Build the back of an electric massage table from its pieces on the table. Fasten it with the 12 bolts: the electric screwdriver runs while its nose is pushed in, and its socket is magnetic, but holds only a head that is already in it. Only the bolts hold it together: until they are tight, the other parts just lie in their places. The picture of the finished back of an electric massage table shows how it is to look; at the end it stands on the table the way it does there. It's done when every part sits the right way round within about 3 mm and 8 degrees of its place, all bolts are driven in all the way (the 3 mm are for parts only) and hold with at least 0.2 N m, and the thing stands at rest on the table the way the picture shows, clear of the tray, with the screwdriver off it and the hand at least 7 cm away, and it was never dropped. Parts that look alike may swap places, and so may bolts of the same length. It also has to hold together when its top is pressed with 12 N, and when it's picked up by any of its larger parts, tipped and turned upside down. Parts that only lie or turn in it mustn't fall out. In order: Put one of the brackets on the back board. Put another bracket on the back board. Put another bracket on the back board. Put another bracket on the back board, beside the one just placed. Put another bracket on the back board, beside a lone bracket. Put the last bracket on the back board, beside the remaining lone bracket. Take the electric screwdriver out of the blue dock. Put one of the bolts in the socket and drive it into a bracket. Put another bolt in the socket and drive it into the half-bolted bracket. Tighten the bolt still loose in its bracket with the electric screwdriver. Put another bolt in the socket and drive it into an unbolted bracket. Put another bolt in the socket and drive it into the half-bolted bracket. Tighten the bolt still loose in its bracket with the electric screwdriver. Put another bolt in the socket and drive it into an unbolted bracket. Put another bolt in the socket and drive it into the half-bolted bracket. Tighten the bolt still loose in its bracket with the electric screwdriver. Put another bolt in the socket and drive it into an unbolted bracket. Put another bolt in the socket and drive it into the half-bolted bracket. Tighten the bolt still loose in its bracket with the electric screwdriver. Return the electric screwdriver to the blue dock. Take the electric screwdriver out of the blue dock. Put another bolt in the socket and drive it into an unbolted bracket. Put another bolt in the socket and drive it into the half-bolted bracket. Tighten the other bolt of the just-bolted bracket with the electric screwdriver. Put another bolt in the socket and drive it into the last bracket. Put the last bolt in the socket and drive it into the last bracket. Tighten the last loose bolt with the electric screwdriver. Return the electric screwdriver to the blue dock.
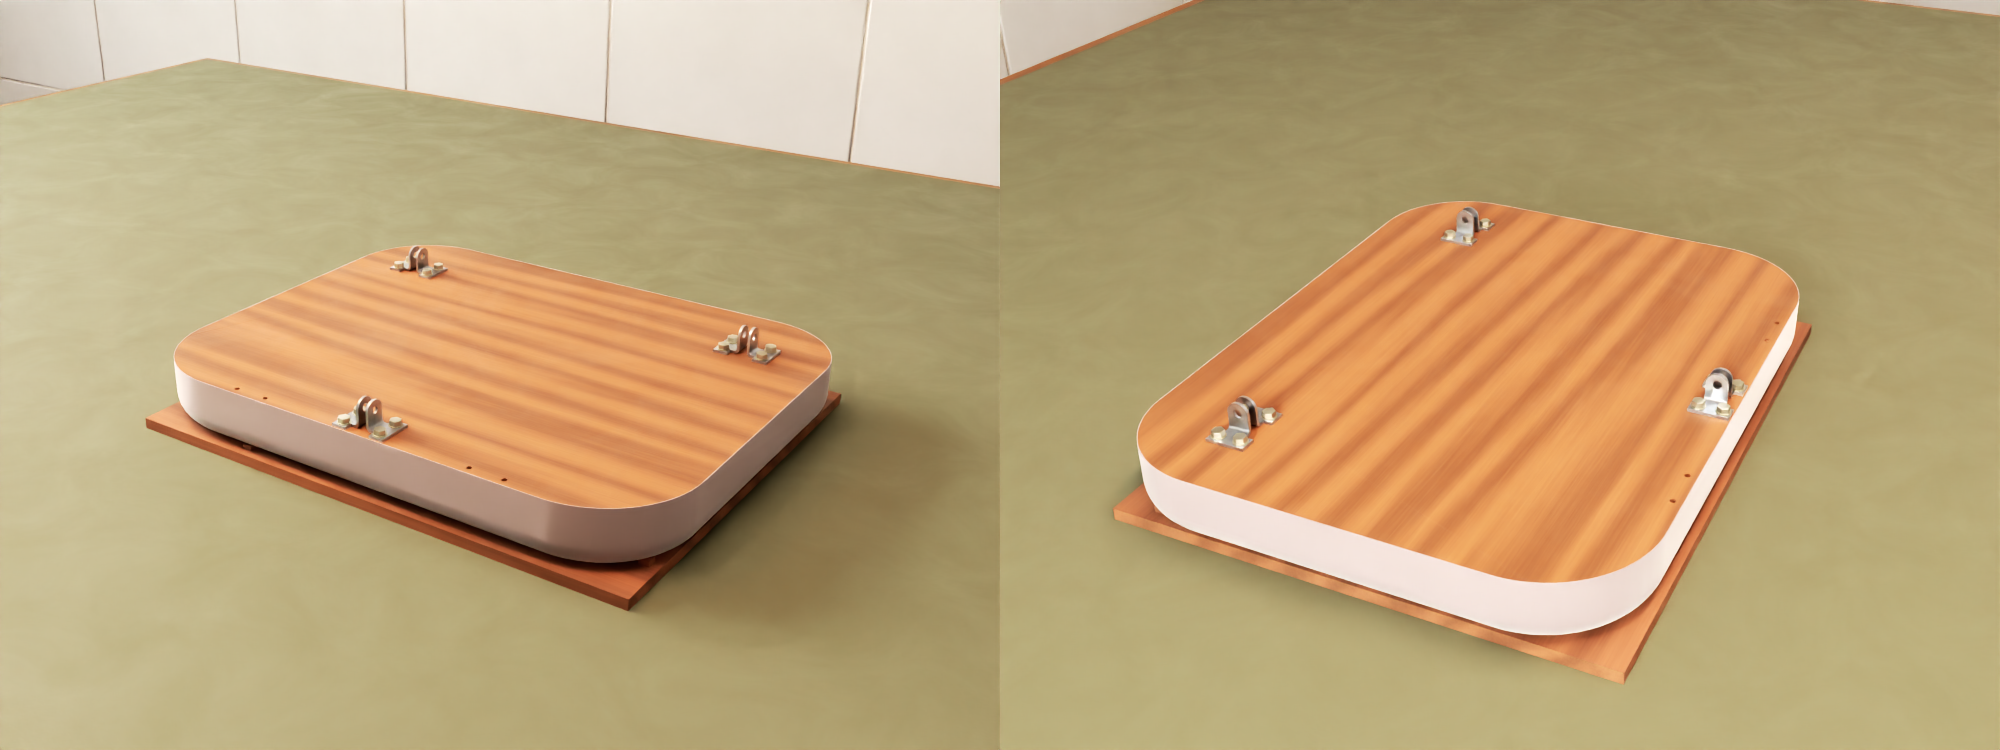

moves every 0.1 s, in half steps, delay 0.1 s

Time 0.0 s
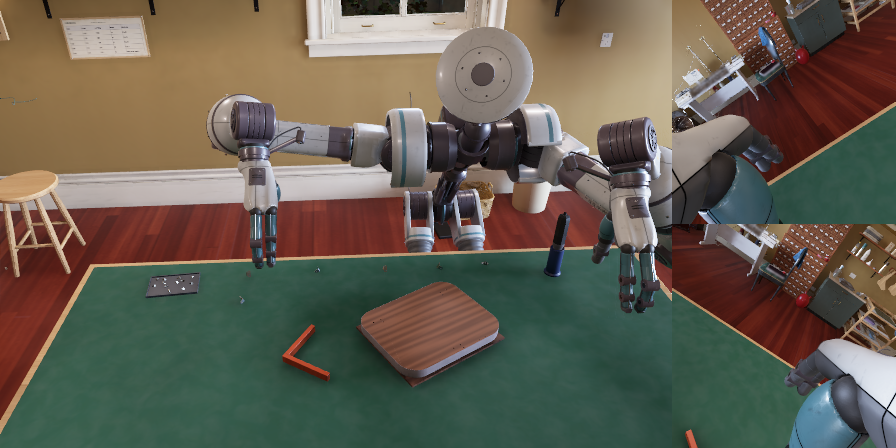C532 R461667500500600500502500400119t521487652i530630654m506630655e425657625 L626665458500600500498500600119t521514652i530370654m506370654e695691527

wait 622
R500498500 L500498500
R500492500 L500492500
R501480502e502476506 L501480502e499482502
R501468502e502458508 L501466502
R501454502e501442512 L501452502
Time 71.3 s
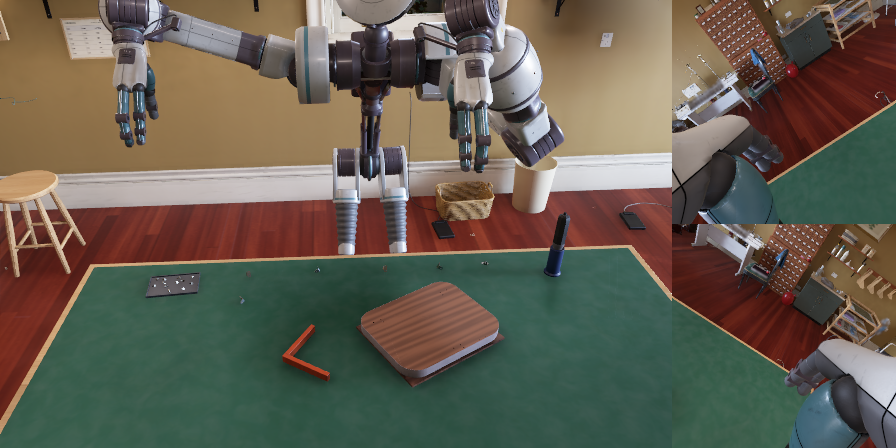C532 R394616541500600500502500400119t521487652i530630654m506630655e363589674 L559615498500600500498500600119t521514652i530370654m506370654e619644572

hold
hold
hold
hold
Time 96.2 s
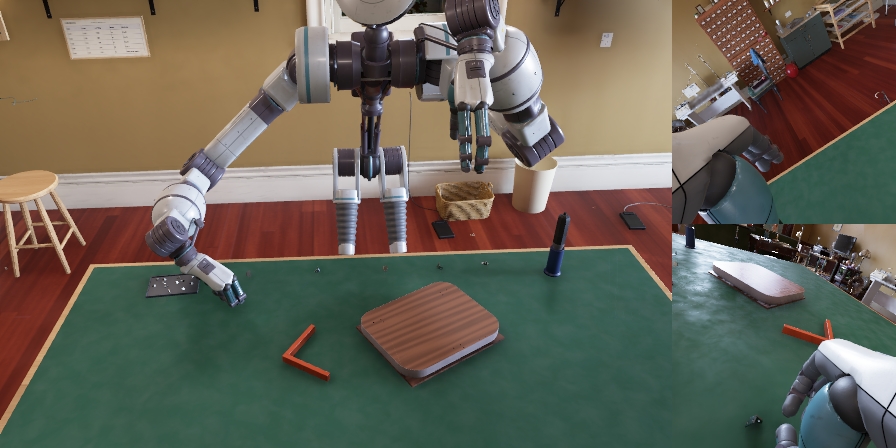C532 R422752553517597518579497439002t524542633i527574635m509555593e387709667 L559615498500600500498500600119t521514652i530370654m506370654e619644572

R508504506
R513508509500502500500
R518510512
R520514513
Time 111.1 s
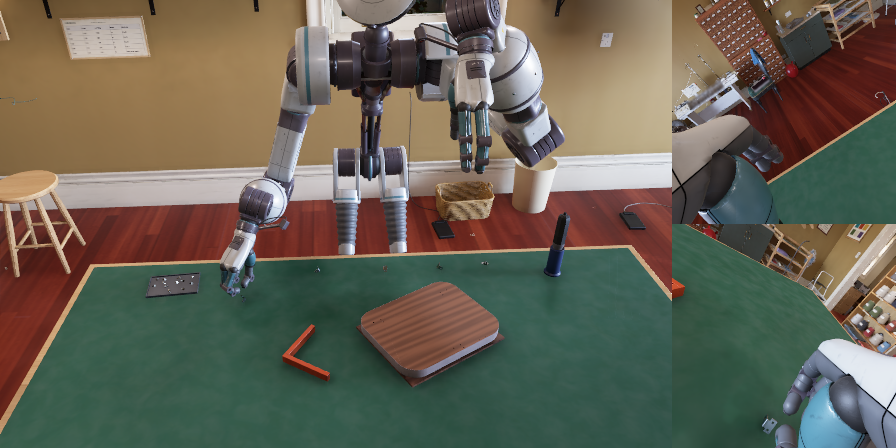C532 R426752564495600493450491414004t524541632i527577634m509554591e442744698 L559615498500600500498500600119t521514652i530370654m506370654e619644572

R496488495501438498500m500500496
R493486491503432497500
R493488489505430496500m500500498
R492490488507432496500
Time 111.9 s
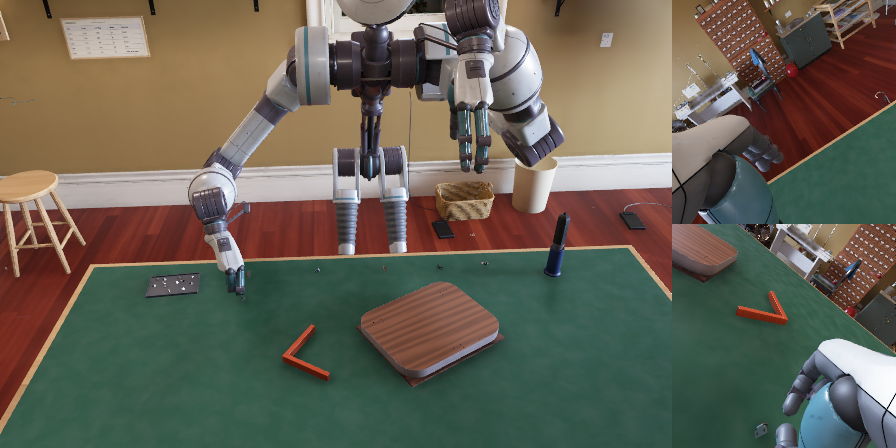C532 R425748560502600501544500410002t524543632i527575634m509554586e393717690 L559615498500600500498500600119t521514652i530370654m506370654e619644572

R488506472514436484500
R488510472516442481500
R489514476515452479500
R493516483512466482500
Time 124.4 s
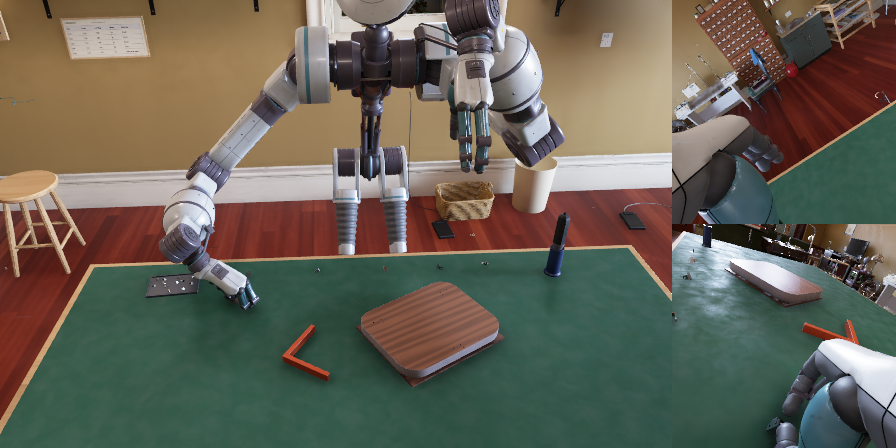C532 R428759558516597518582497444001t524543632i527575634m509554586e390713670 L559615498500600500498500600119t521514652i530370654m506370654e619644572

R501494504484500511500
R501492504479500514500
R504492505474500518500
R503490503470502521500
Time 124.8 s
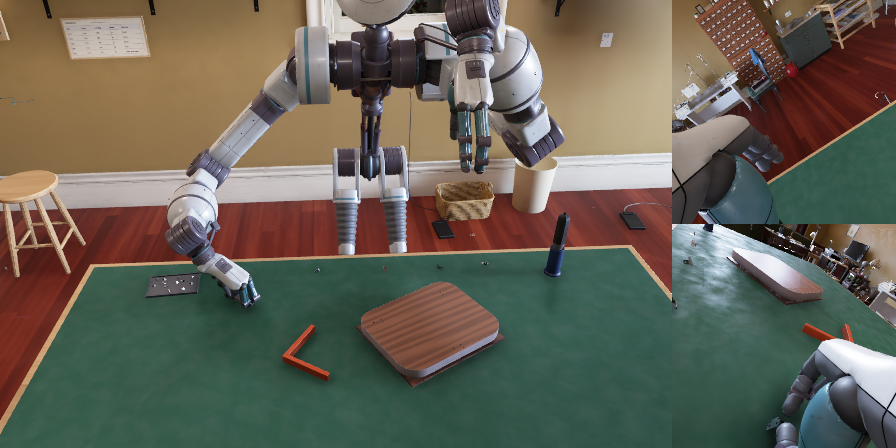C532 R428758558506600504583497444001t524543632i527575634m509554586e389713678 L559615498500600500498500600119t521514652i530370654m506370654e619644572

R504490505468502521500
R504490505468500519500
R504494505468500519500
R503496503468502521500
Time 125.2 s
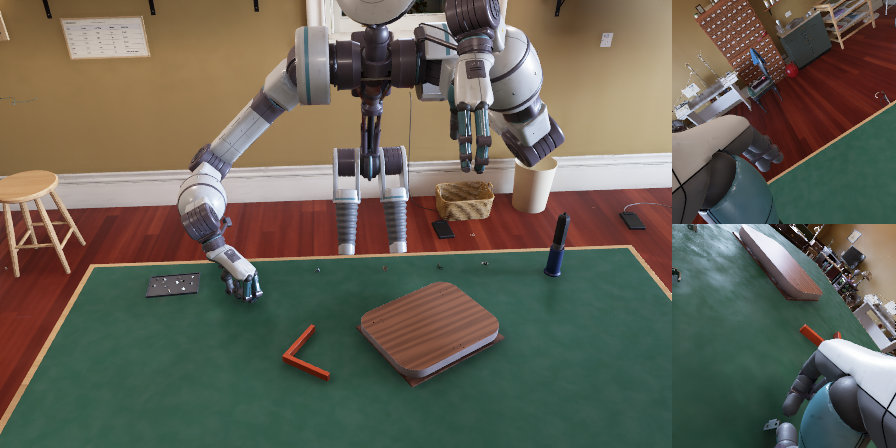C532 R428756558494599485583497444001t524543632i527575634m509554586e389713686 L559615498500600500498500600119t521514652i530370654m506370654e619644572

R503496503468502521500
R504496505468500521500
R504498505468500521500
R504500505468500521500
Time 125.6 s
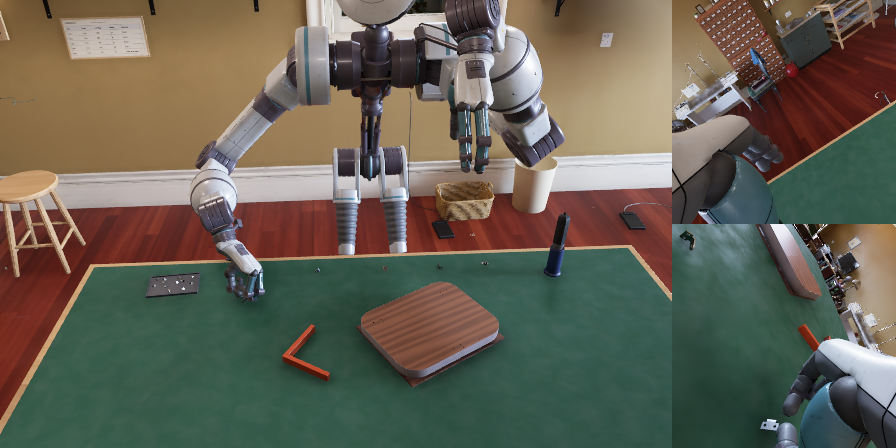C532 R428755558477589461583497444001t524543632i527575634m509554586e393715699 L559615498500600500498500600119t521514652i530370654m506370654e619644572

R504502505468502521500
R504502505468502521500
R504504505468502521500
R503504503470500521500
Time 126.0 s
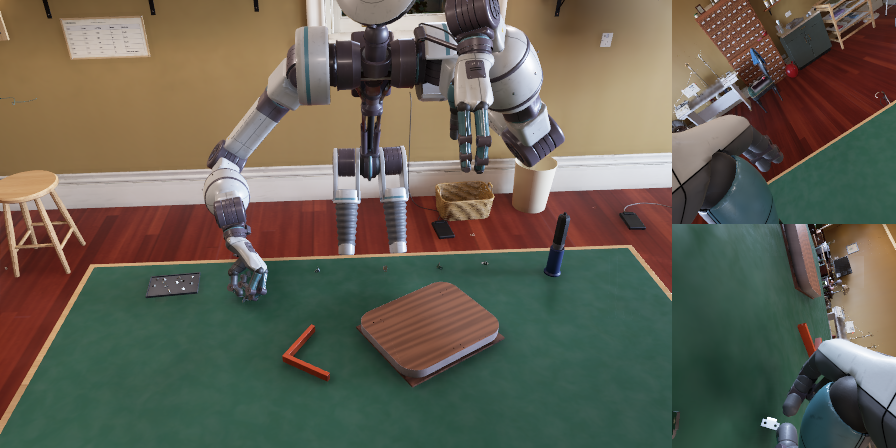C532 R428754558466577446583496444001t524543632i527575634m509554586e399719708 L559615498500600500498500600119t521514652i530370654m506370654e619644572

R503506503474500518500
R503506503477500515500
R502506501484500511500
R501506502489500507500
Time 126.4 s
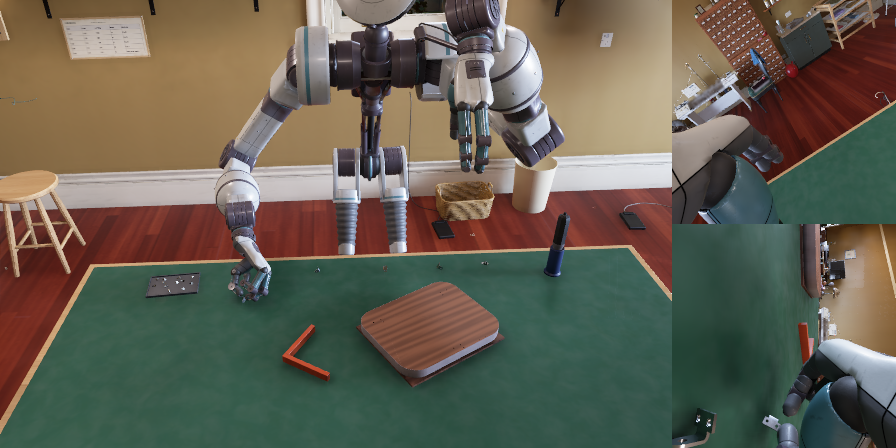C532 R428754558458561433583497444002t523543632i527575634m509554586e408723718 L559615498500600500498500600119t521514652i530370654m506370654e619644572

Rt502499501m500500502
Rt501497501i499502501m500500506
Ri500502501m500500507
R501498498t500497501
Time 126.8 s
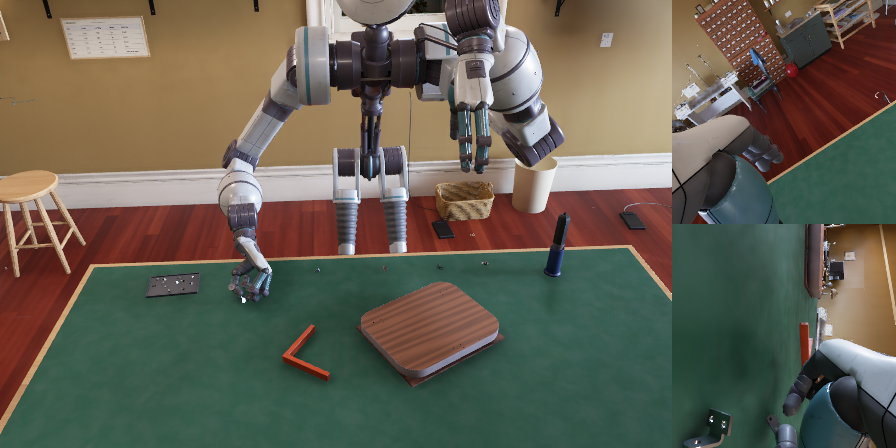C532 R428755558457559432583497445004t524541633i526577635m509554591e410723719 L559615498500600500498500600119t521514652i530370654m506370654e619644572

R502494499i500501500
R500488500502502499500t500498500i499502500
R500480500503504495500
R499472498508506490500i500501500
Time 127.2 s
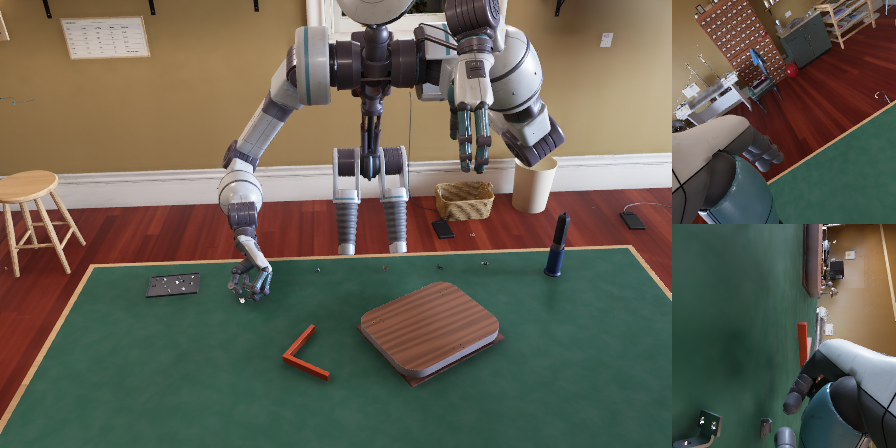C532 R428752558457560433582496443008t524538633i526578635m509554593e410724718 L559615498500600500498500600119t521514652i530370654m506370654e619644572

R498468499514512482500
R498470499520518476500
R498478501522522473500
R499482502522522473500
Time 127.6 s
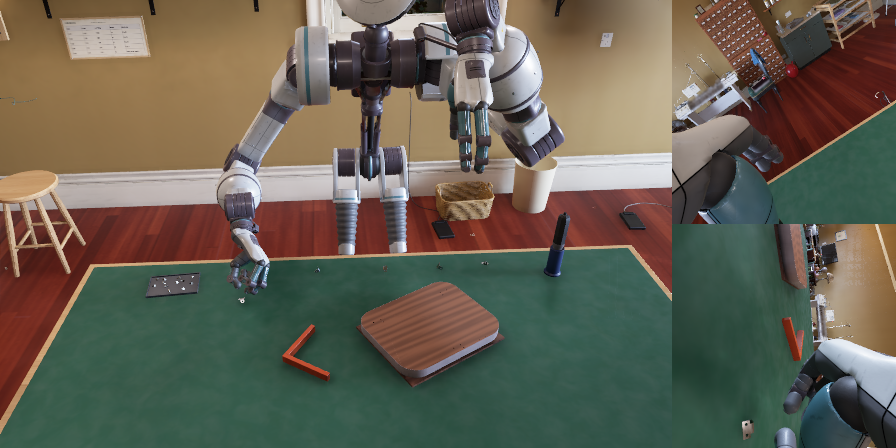C532 R428748558460572443576492436008t524538633i526579635m509554593e411726715 L559615498500600500498500600119t521514652i530370654m506370654e619644572

R497486503520524474500
R497488505520526474500
R497492505518528476500
R496494507519530478500
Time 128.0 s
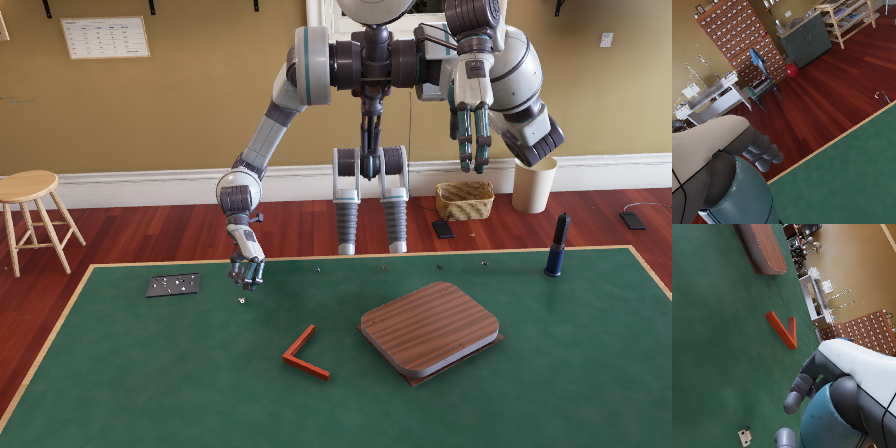C532 R428745560467587463560488421008t524538633i526579635m509554593e418732706 L559615498500600500498500600119t521514652i530370654m506370654e619644572

R496496507517530479500
R498498507515532479500
R498502507514534482500
R497504505512534482500
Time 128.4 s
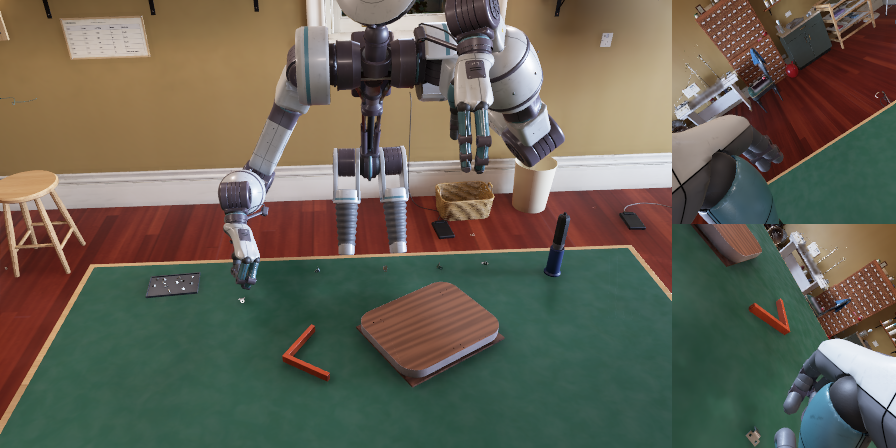C532 R427745562474594479539490408008t524538633i526579635m509554593e426738701 L559615498500600500498500600119t521514652i530370654m506370654e619644572

R497506505510536485500
R497506505508536485500
R497508505506538486500
R497508505505538488500
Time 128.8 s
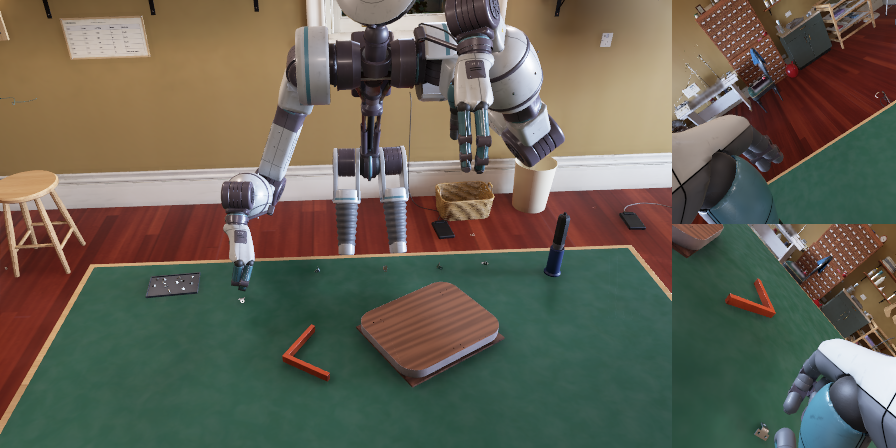C532 R427747564482598491513493401008t524538633i526579635m509554593e437742696 L559615498500600500498500600119t521514652i530370654m506370654e619644572

R497510505503538489500
R497510505501538489500
R499512504499538490500
R499510502498538492500
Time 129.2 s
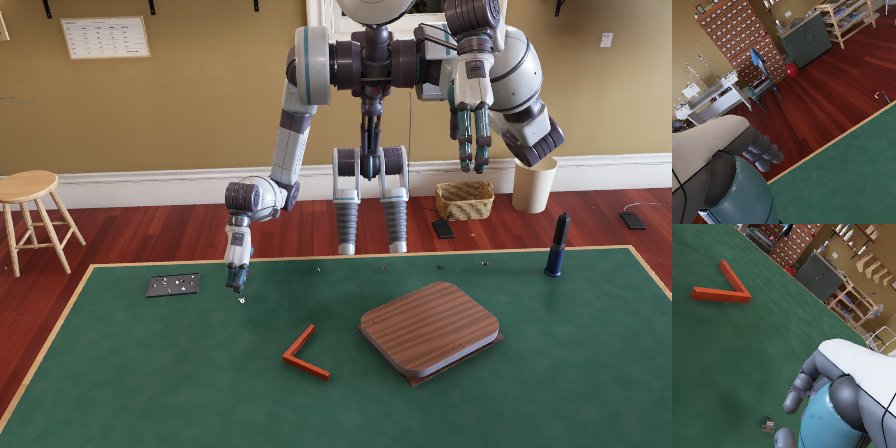C532 R427749565488599496489494401008t524538633i526579635m509554593e446745694 L559615498500600500498500600119t521514652i530370654m506370654e619644572

R499510502496540493500
R499510502494540493500
R499512502492538494500
R499512502493534496500
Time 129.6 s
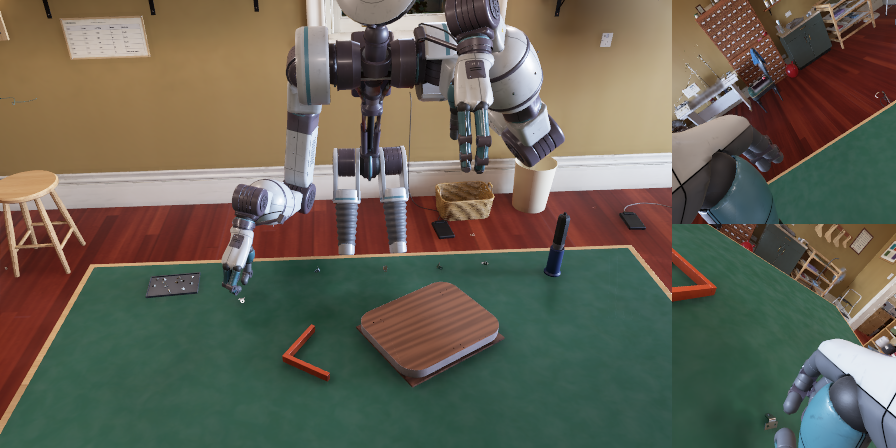C532 R427751566494600494458493409008t524538633i526579635m509554593e464749692 L559615498500600500498500600119t521514652i530370654m506370654e619644572

R500508500493528498500
R500504500496518499500
R500502500498508501500
hold
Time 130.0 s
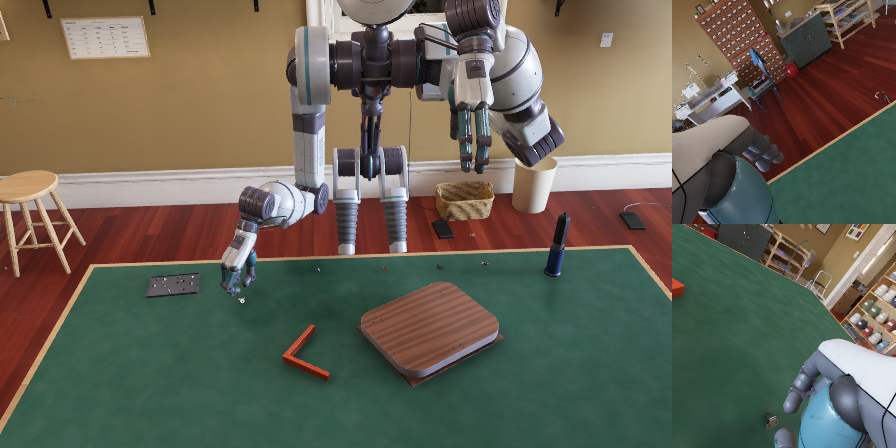C532 R427753566495600492446491417008t524538633i526579635m509554593e473749691 L559615498500600500498500600119t521514652i530370654m506370654e619644572

hold
R500500500500500500500
Re248454563
hold
hold
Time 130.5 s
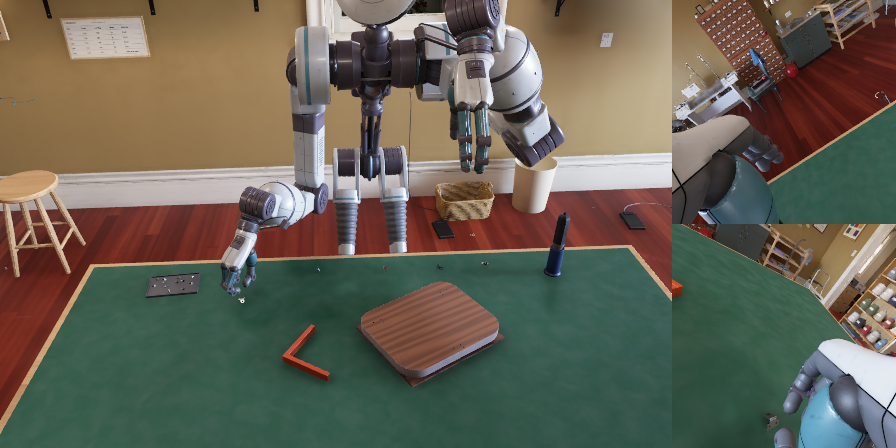C532 R427752565494599491445490417008t524538633i526579635m509554593e455747696 L560615498500600500498500600119t521514652i530370654m506370654e619644572

hold
hold
hold
hold
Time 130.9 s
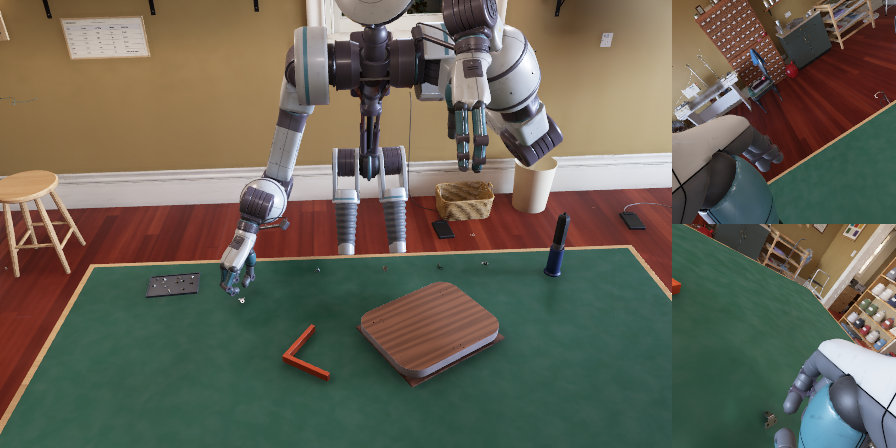C532 R427753566495600492445491417008t524538633i526579635m509554593e441744699 L558615498500600500498500600119t521514652i530370654m506370654e619644572

hold
hold
hold
hold
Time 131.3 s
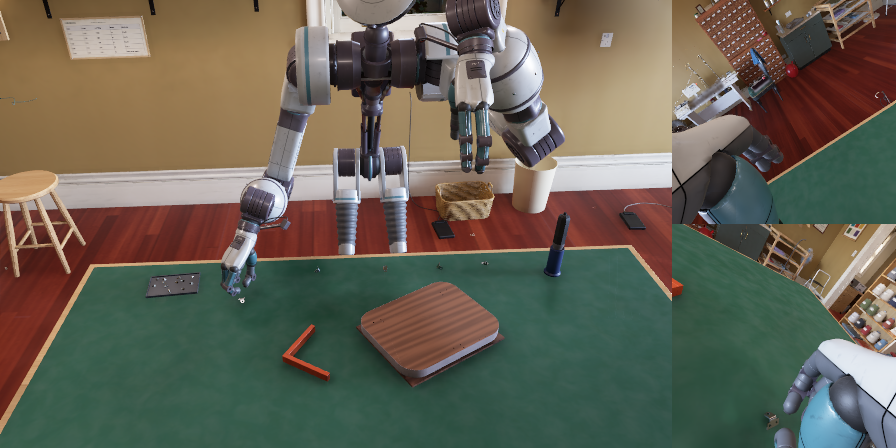C532 R427753566495600492446491417008t524538633i526579635m509554593e441744699 L559615498500600500498500600119t521514652i530370654m506370654e619644572

hold
hold
hold
hold
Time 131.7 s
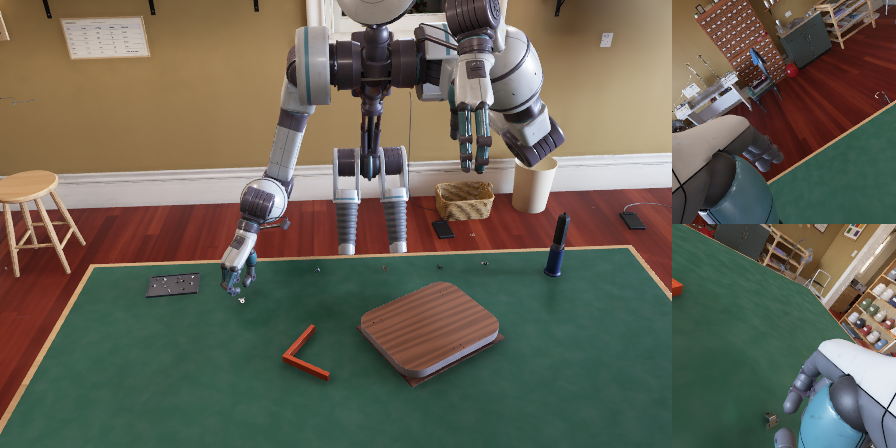C532 R427753566495600492446491417008t524538633i526579635m509554593e441744699 L559615498500600500498500600119t521514652i530370654m506370654e619644572

hold
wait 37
Rt500501500
R500498500501504502500i500499500
R502496499503510503500t500502499i500498499m500500497
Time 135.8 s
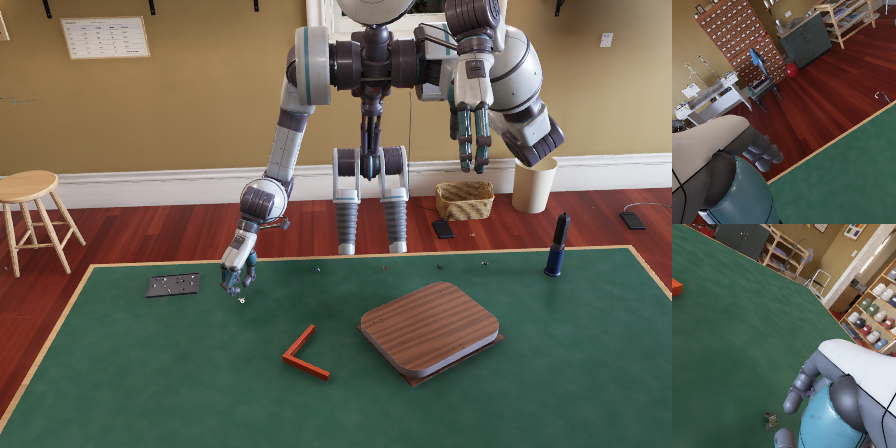C532 R427753566495600492446491417008t524538633i526579635m509554593e442744699 L559615498500600500498500600119t521514652i530370654m506370654e619644572

R503490497508518508500m500499496
R505486496513528511500m500499496
R506484492518538514500t500501500m500500496
R508484492521544515500
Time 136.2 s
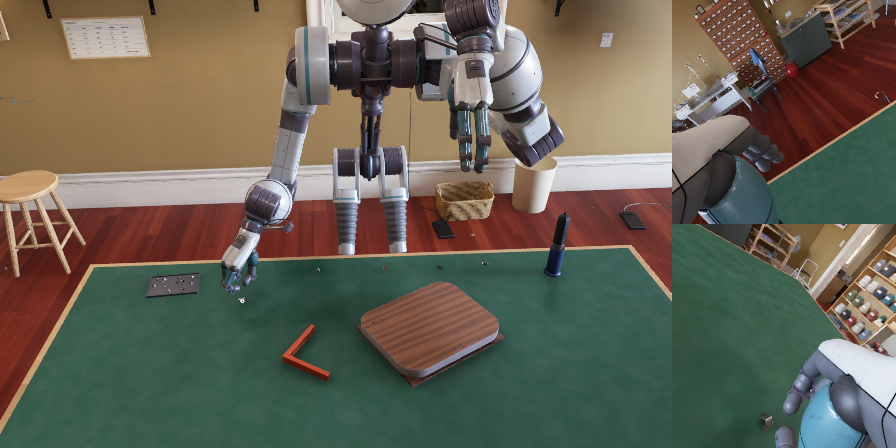C532 R427751566489599499434492425005t524540632i526577634m509554589e448746689 L559615498500600500498500600119t521514652i530370654m506370654e619644572

R507488488525548514500m500501497
R507496488527550513500t500501500i500499500
R507504488526546512500t500499501i500501501m500500503e528496399
R505510488524540510500i500500501m500500507
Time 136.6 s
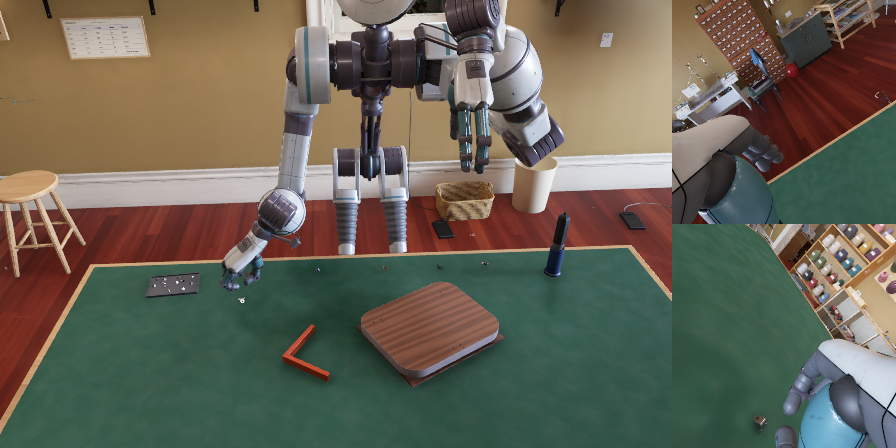C532 R428749565484597517416495447005t524540633i526577634m509555586e455747673 L559615498500600500498500600119t521514652i530370654m506370654e619644572

R504510491518530505500e542496435
R503508495513520503500e558498455
R504506499509512502500
Re520498490
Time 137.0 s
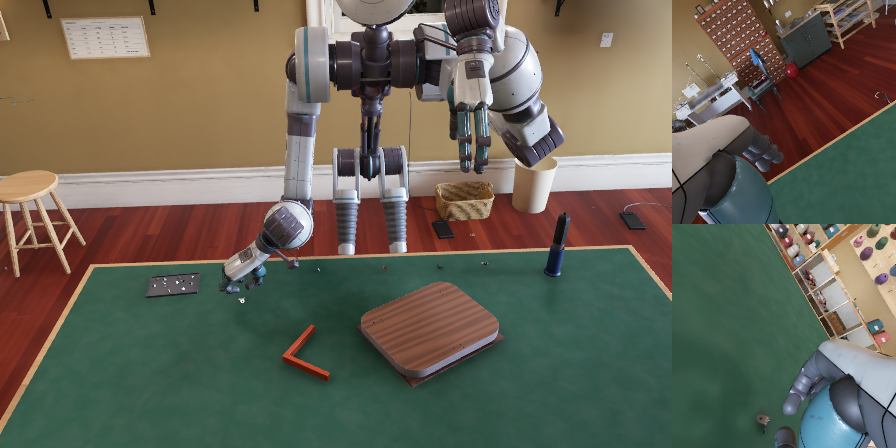C532 R429751564486593533406498467006t524540633i526577635m509555592e465747659 L559615498500600500498500600119t521514652i530370654m506370654e619644572

hold
hold
hold
hold
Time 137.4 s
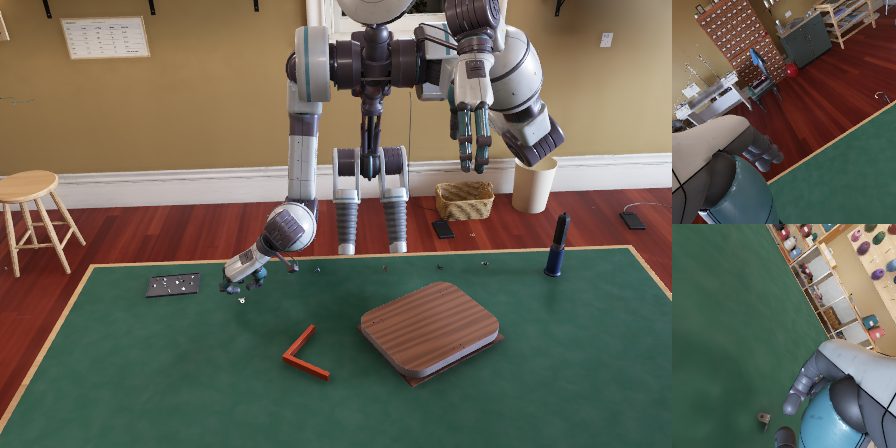C532 R429751564486593535405497468006t524540633i526577635m509555592e466746658 L559615498500600500498500600119t521514652i530370654m506370654e619644572

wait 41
R498502499
R497504497
R496508493
R495514491
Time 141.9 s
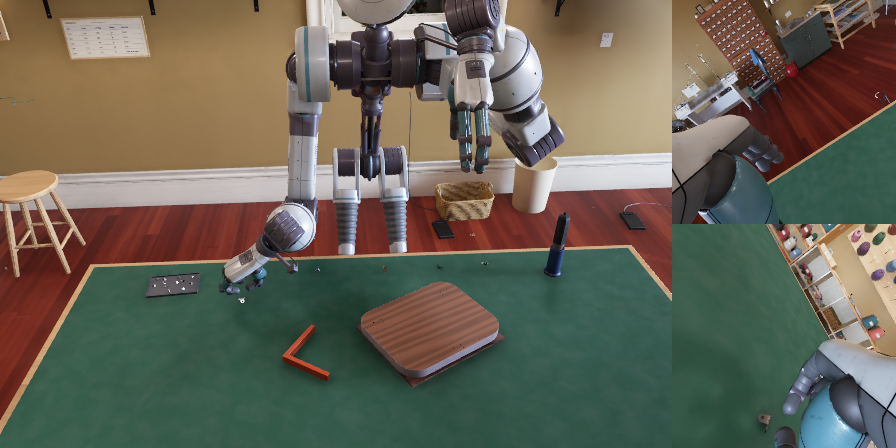C532 R429751563486593535405497468006t524540633i526577635m509555592e466746658 L559615498500600500498500600119t521514652i530370654m506370654e619644572

R495520489
R495524491499500498500
R496522495
R498518499
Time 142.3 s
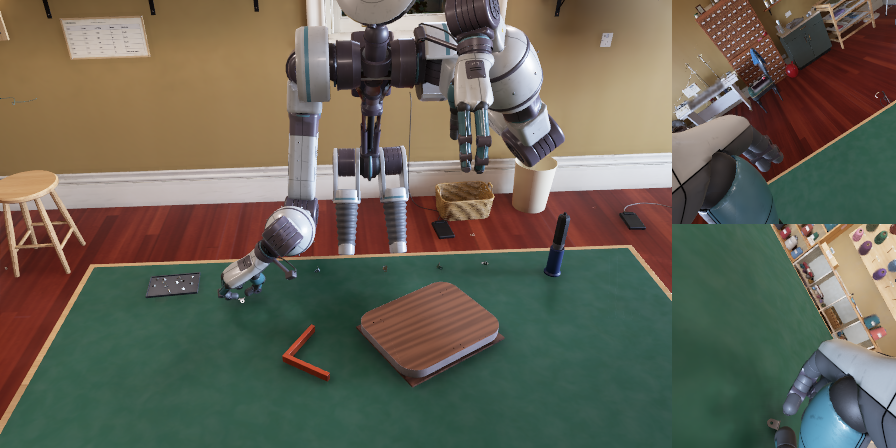C532 R427756561486593535405498468006t524540633i526577635m509555592e466746658 L559615498500600500498500600119t521514652i530370654m506370654e619644572

R499514498
R501510498t500501500
Rt500504500i500496500
Rt500505500i500495500
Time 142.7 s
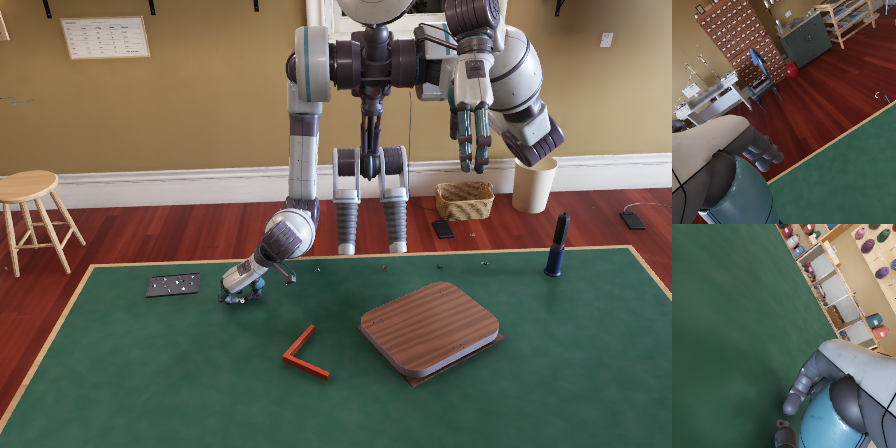C532 R427758561486593535405498468006t524540633i526577635m509555592e467746659 L559615498500600500498500600119t521514652i530370654m506370654e619644572

Ri500495500
Rt500503500i500495500
Rt500503500i500495500
Rt500503500i500495500
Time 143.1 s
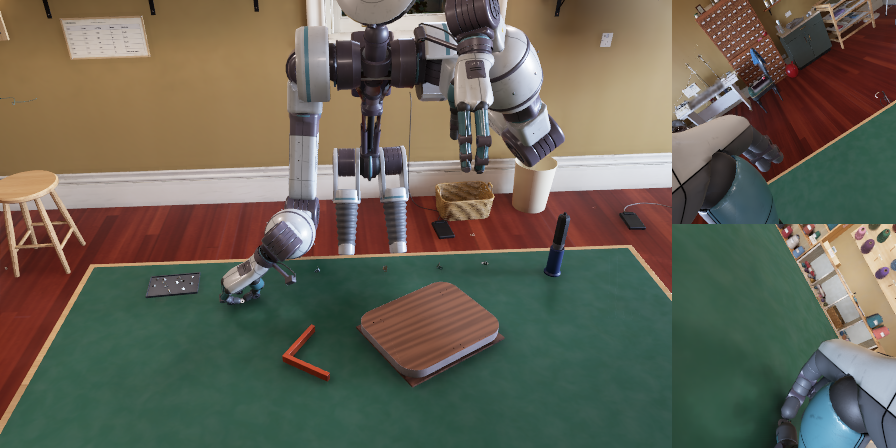C532 R427758561486593535405498468000t524545633i527571635m509555592e467747659 L559615498500600500498500600119t521514652i530370654m506370654e619644572

Rt500499500i500499500
Rt501501498i501498498m500500499
Rm500500496
Rt500503499i500497499
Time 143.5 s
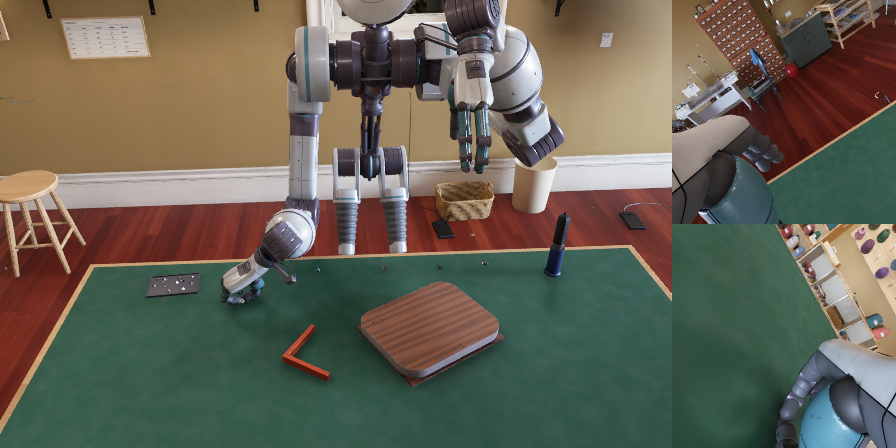C532 R427758561486593535405498468000t524545634i527568636m509555592e467747659 L559615498500600500498500600119t521514652i530370654m506370654e619644572

Rm500500496
Rm500500497
Rt501503499
hold
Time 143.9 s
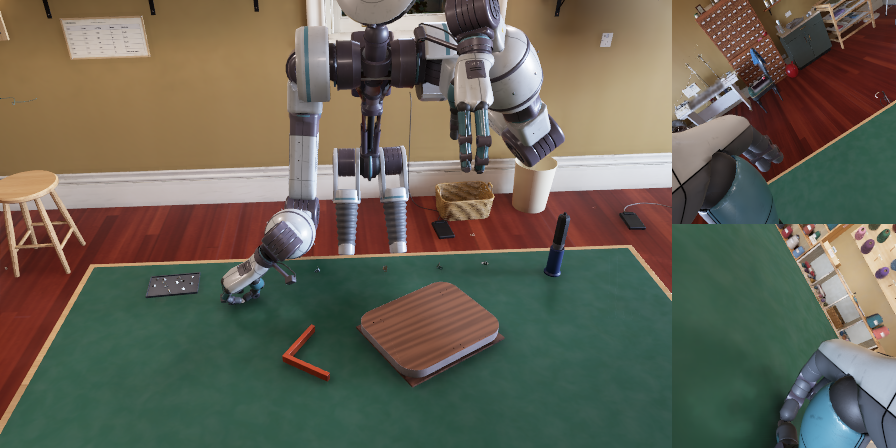C532 R428758561486593534405498468000t524545634i527568636m509555587e467747659 L559615498500600500498500600119t521514652i530370654m506370654e619644572

Rm500500499
hold
R498500501498500501500
R499498502493500498500
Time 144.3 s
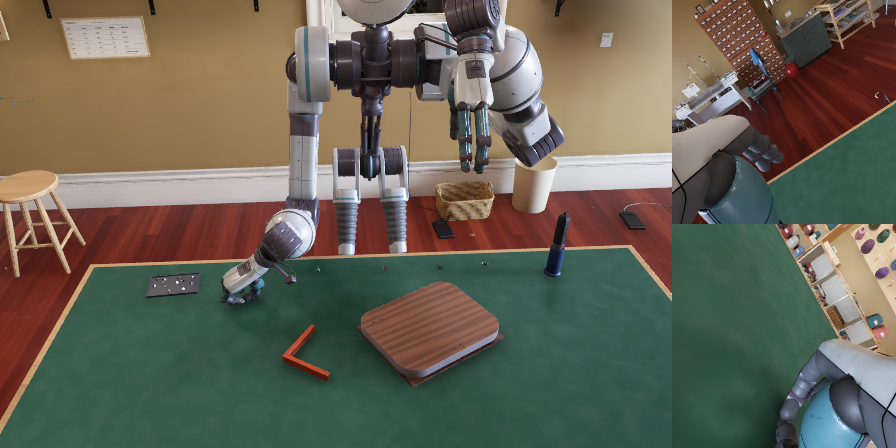C532 R427758561486593534405498468000t524545634i527568636m509555586e467747659 L559615498500600500498500600119t521514652i530370654m506370654e619644572

R499496502486500495500
R499496504479502493500
R499494504475506492500
R499492504471510491500
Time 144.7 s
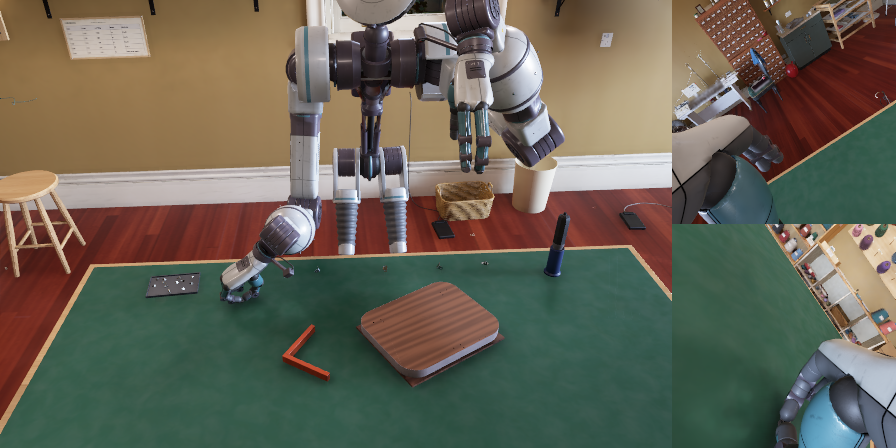C532 R427757561491597522405498470000t524545634i527568636m509555586e470748663 L559615498500600500498500600119t521514652i530370654m506370654e619644572

R499492504471514491500
R499496504471520493500
R499496504472524495500e519504524
R499498504472526497500e497504526
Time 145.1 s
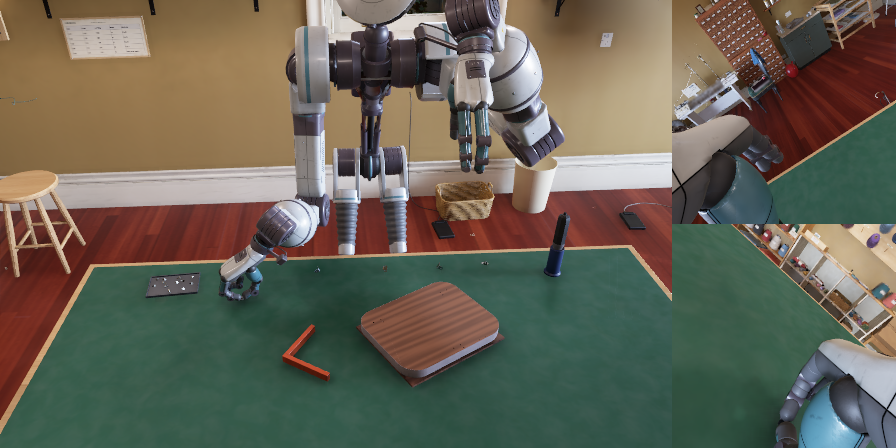C532 R428756561497600505402498481000t524545634i527568636m509555586e475748667 L559615498500600500498500600119t521514652i530370654m506370654e619644572

R499498504473526499500e497504526
R499498504473528499500e504502524
R503500503473528499500e499502525
R503498503473526501500e501502525
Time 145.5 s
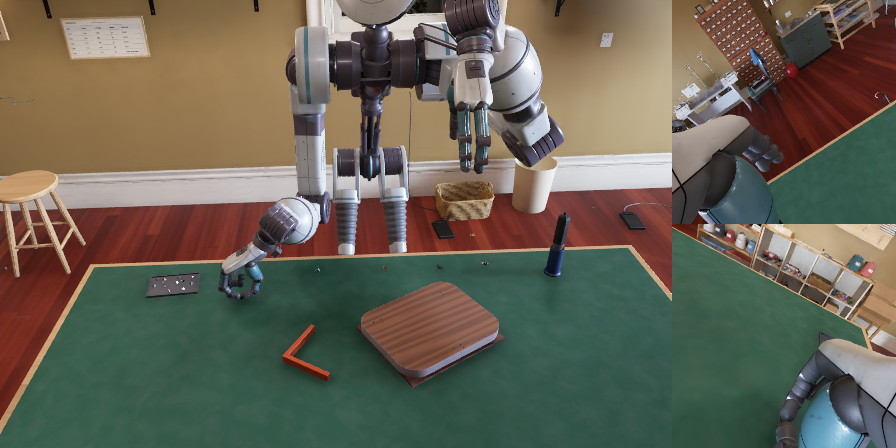C532 R427756561498599486400498501000t524545634i527568636m509555586e476749673 L559615498500600500498500600119t521514652i530370654m506370654e619644572

R503500503474526503500e505502526
R503502503474528503500e499500527
R502502501474528505500e501500525
R503504503475526507500e502502524
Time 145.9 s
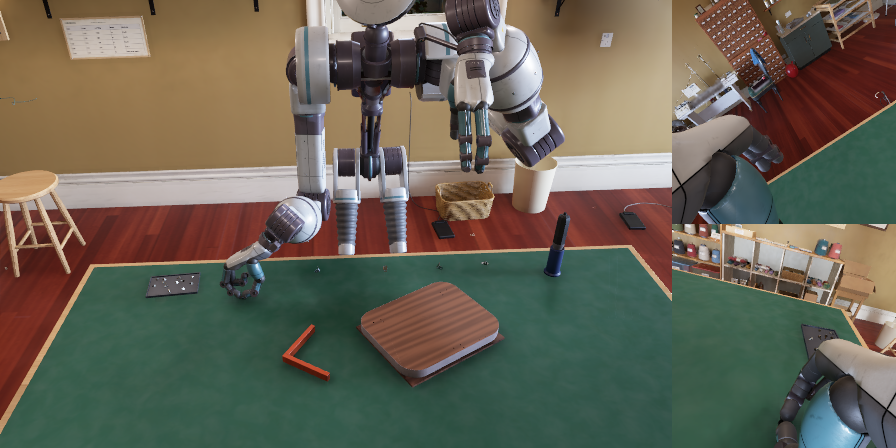C532 R428756561491594468402498521000t524545634i527568636m509555586e476749678 L559615498500600500498500600119t521514652i530370654m506370654e619644572

R505504503475526509500e496502522
R504502501474526509500e497500518
R504502499474526511500e500500515
R504504501476528511500e492500510
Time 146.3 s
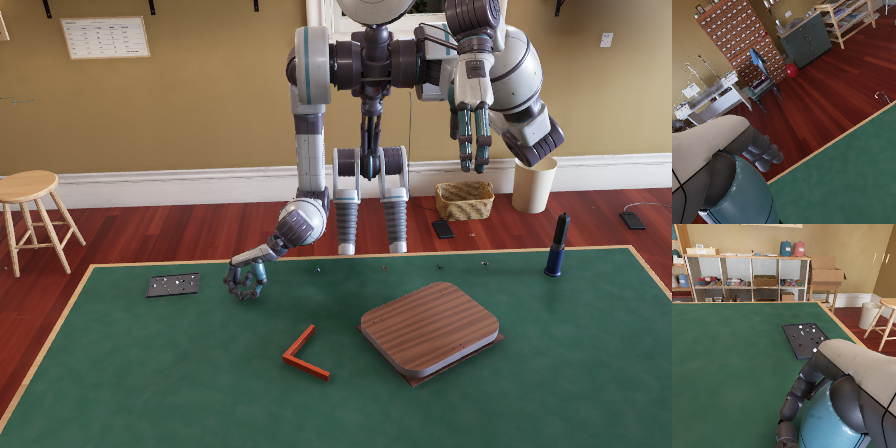C532 R428756561476585453409498541000t524545634i527568636m509555586e476750683 L559615498500600500498500600119t521514652i530370654m506370654e619644572

R504504501477528513500e493500504
R506506500477528515500
R504508501479524514500
R504504499483522513500
